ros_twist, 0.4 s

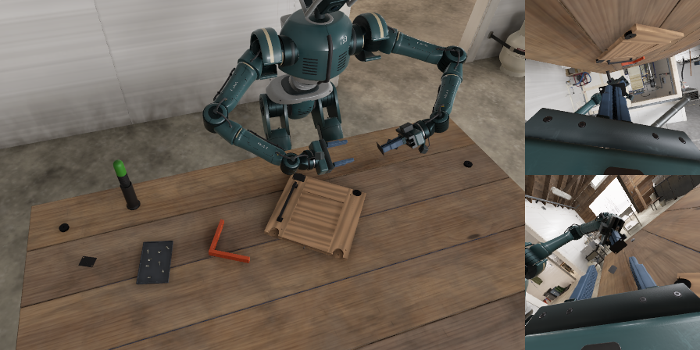R 449 -43 912, 0 100 -1, 90 0 -44, 58. L 462 102 899, -1 -93 -36, 88 -18 44, 4. Base. Camera 1299 -617 1847, -65 21 -73, 30 95 0

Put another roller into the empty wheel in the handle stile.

right_twist: {linear: {x: 0.001, y: 0.003, z: 0.001}, angular: {x: 0.02, y: 0.01, z: 0.01}}
right_gripper: {position: 0.058}
left_twist: {linear: {x: -0.016, y: -0.094, z: 0.018}, angular: {x: -0.41, y: 0.54, z: 0.16}}
left_gripper: {position: 0.000}
cmd_vel: {linear: {x: 0.000, y: 0.000}, angular: {z: 0.000}}
